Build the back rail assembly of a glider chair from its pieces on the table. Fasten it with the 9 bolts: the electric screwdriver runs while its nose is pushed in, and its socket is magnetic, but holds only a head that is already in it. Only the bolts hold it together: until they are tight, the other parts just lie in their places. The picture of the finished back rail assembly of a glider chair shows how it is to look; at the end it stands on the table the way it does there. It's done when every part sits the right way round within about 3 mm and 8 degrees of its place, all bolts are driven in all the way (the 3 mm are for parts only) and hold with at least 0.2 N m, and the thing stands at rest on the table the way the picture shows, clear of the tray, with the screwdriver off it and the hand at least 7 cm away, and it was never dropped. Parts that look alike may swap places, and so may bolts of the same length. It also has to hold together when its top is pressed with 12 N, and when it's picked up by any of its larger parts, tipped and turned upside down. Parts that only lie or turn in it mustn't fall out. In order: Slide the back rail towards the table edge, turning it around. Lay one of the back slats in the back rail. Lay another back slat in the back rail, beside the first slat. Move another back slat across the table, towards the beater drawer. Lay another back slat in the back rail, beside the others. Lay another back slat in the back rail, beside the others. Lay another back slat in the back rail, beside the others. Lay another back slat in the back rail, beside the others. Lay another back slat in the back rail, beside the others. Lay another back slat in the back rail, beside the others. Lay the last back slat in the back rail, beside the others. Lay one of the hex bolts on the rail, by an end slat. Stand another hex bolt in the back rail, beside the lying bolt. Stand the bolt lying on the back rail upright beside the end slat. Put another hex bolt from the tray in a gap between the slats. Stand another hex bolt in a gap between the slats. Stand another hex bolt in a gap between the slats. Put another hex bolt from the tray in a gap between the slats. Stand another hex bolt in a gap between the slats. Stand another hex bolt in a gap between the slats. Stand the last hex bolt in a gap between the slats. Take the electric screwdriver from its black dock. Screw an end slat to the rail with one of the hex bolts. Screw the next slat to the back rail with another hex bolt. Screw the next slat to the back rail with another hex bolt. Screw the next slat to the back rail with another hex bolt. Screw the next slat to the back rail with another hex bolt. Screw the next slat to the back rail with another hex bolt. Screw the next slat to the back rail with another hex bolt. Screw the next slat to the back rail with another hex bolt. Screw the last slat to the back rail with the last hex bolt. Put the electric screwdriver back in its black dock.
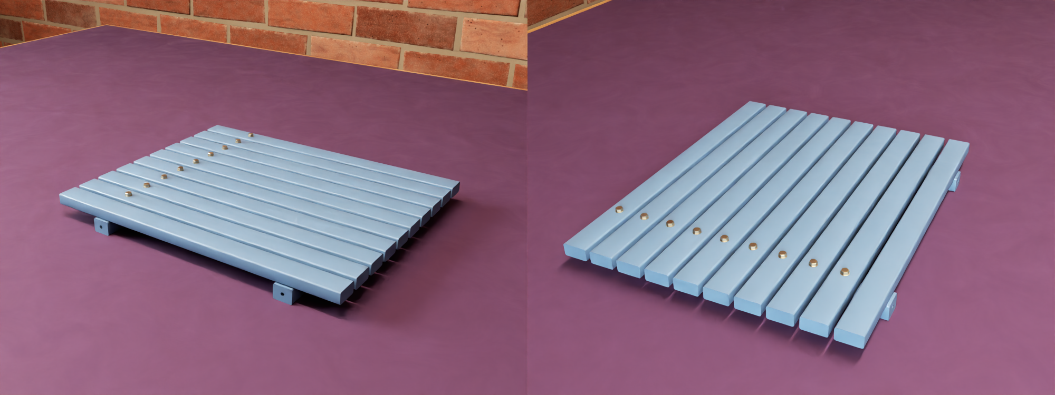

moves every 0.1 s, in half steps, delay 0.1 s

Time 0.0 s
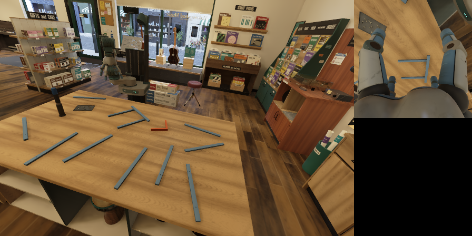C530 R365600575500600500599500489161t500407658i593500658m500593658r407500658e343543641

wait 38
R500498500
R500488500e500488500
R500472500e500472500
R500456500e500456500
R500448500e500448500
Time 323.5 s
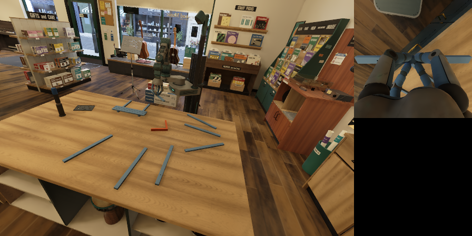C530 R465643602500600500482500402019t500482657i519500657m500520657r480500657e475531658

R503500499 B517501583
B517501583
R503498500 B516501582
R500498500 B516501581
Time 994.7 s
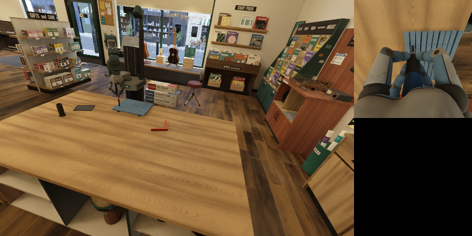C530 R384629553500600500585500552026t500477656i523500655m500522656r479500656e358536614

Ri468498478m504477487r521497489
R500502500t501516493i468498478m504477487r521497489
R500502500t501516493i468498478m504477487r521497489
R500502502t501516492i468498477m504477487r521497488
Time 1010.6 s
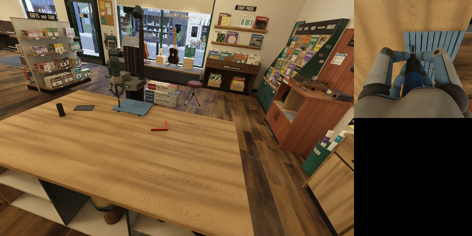C530 R384632552500600500585500552026t500477656i523500655m500522656r478500656e358536613

R535496493i469497480m502477487r523496487
R559496487i469497480m502477487r523496487
R576496481500500502500i469497480m502477487r524496487
R585496476i469497480m502477487r524496487
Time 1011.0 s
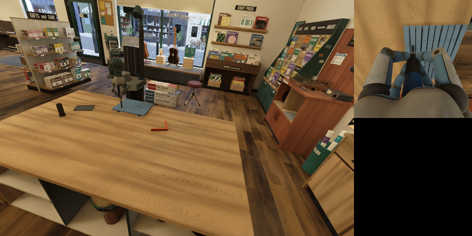C530 R391631551500600501585500552026t500477656i523500655m500522656r478500656e363537610

R589496475i469497479m502477487r524496486
R587496478500500500500i469497479m502477487r524496486
R582498481i469497480m502477487r524496487
R565498487i469497480m502477487r524496487
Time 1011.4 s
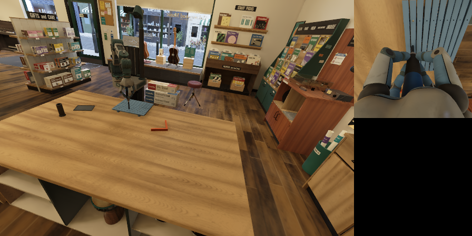C530 R412631545499600502585500552026t500477656i523500655m500522656r478500656e378543602

R541498492500500500500i469497480m502477487r524496487
R520498497i469497480m502477487r524496487
R506498499i469497480m502477487r524496487
Ri469497480m502477487r524496487
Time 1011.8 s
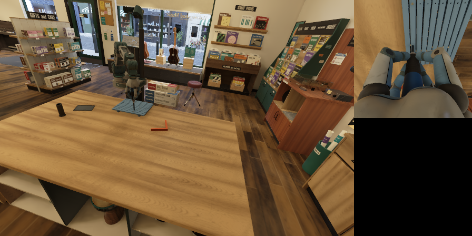C530 R420631544499600502585500552026t500477656i523500655m500522656r478500656e383545600

Ri469497480m502477487r524496487
Ri469497480m502477487r524496487
Ri469497480m502477487r524496487
Ri469497480m502477487r524496487
Ri469497480m502477487r524496486
Ri469497480m502477487r524496486
Ri469497480m502477487r524496486
Ri469497480m502477487r524496486
Ri469497480m502477487r524496486
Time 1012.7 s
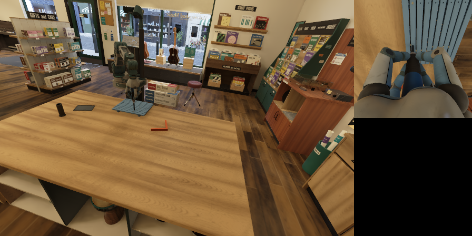C530 R420631543499600502585500552025t500477656i523500655m500522656r478500656e382545600

Ri469497480m502477487r524496486
Ri469497480m502477487r524496486
Ri469497480m502477487r524496486
Ri469497480m502477487r524496486
Ri469497480m502477487r524496486
Ri469497480m502477487r524496486
Ri469497480m502477487r524496486
Ri469497480m502477487r524496486
Ri469497480m502477487r524496486
Ri469497480m502477487r524496486
Ri470497480m502477487r524496486
Ri470497480m502477487r524496486
Ri470496480m502477487r524496486
Ri470496480m502477487r524496486
R497498497i470496480m502477487r524496486
R495500489i470496480m502477487r524496486
R493502487i470496480m502477487r524496486
R494502491i470496480m502477487r524496486
R497502495i470496480m502477487r524496486
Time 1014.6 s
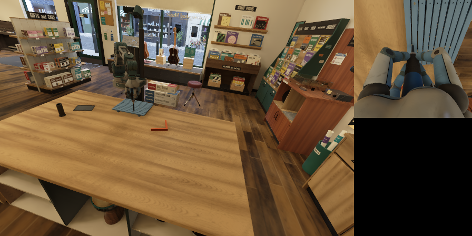C530 R419632542499600502585500552025t500477656i523500655m500522656r478500656e382546599

R500502498i470496480m502477487r524496486
R500502500i470496480m502477487r524496486
R499502502i470496480m502477487r524496486
R499504502i470496480m502477487r524496486
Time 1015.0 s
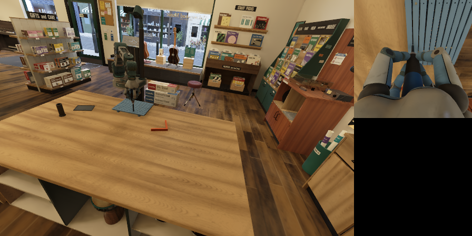C530 R418633541499600502585500552025t500477656i523500655m500522656r478500656e382546599

R500504500i470496480m502477487r524496486
R500506500i470496480m502477487r524496486
R500510500i470496480m502477487r524496486
R499512502i470496480m502477487r524496486
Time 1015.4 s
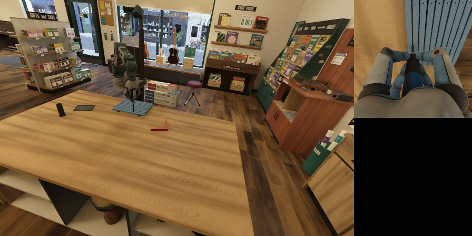C530 R418633541499600502585500552025t500477656i523500655m500522656r479500656e383547599

R499512502i470496481m502477487r524496486
R499510502i470496480m502477487r524496486
Ri470496480m502477487r524496486
R500508500t500517491i470496480m502477487r524496486
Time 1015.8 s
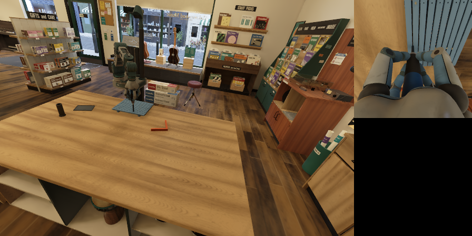C530 R418635541499600501585500552025t500477656i523500655m500522656r479500656e382547599

R500508500i470496480m502477487r524496486
Ri470496481m502477487r524496486
Ri470496481m502477487r524496486
Ri470496480m502477487r524496486
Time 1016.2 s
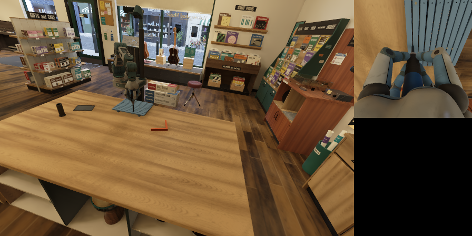C530 R418635541499600501585500552025t500477656i523500655m500522656r479500656e383547598

Ri470496480m502477487r524496486
Ri470496481m502477487r524496486
Ri470496481m502477487r524496486
R498502500i470496481m502477487r524496486
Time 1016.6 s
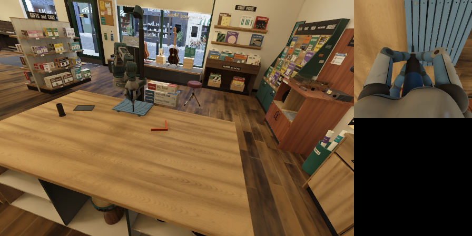C530 R418635541499600501585500552025t500477656i523500655m500522656r479500656e383547598

R499496502i470496481m502477487r524496486
R500486502i470496481m502477487r524496486
R500478502i470496481m502477487r524496486
R498468500i470496481m502477487r524496486
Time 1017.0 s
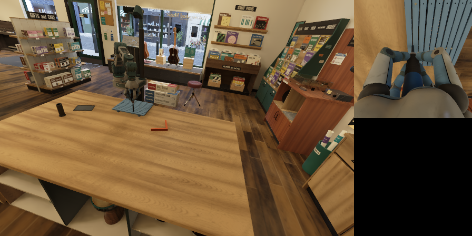C530 R418633542499600502585500552025t500477656i523500655m500522656r478500656e382546599

R494466501i470496481m502477487r524496486
R478472512i470496481m502477487r524496486
R455482526i470496481m502477487r524496486
R431490538i470496481m502477487r524496486
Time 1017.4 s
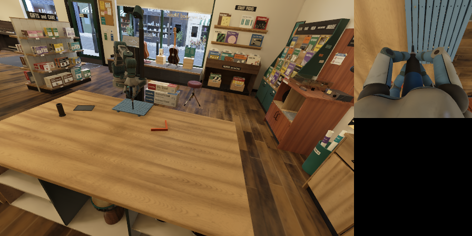C530 R417627542499600502585500552025t500477656i523500655m500522656r478500656e380544601

R420496543i470496481m502477487r524496486
R416500544i470496481m502477487r524496486
R416500544i470496481m502477487r524496486
R427500539i470496481m502477487r524496486
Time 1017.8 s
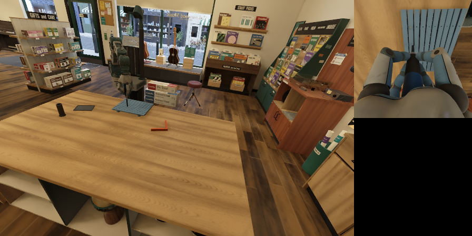C530 R401627551499600501585500552025t500477656i523500655m500522656r478500656e368538610

R447502528i470496481m502477487r524496486
R471504516i470496481m502477487r524496486
R488504503i470496481m502477487r524496486
Ri470496481m502477487r524496486
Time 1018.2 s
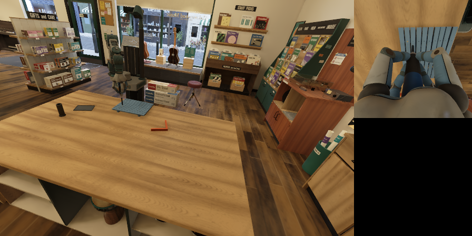C530 R389628557499600501585500552025t500477656i523500655m500522656r478500656e360535616

Ri470496481m501477487r524496486
Ri470496481m501477487r524496486
Ri470496481m501477487r524496486
Ri470496481m501477487r524496486
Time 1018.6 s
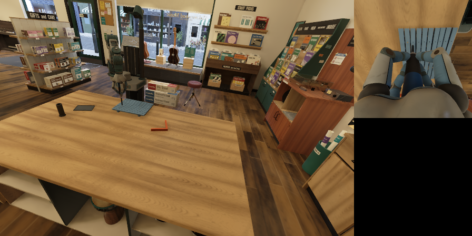C530 R388628557499600502585500552025t500477656i523500655m500522656r478500656e360535616

Ri470496481m501477487r524496486
Ri470496481m501477487r524496486
Ri470496481m501477487r524496486
Ri470496481m501477487r524496486
Ri470496481m501477487r524496486
Ri470496481m501477487r524496486
Ri470496481m501477487r524496486
Ri470496481m501477487r524496486
Ri470496481m501477487r524496486
Ri470496481m501477487r524496486
Ri470496482m501477487r524496486
Ri470496482m501477487r524496486
Ri470496482m501477487r525496486
Ri470496481m501477487r525496486
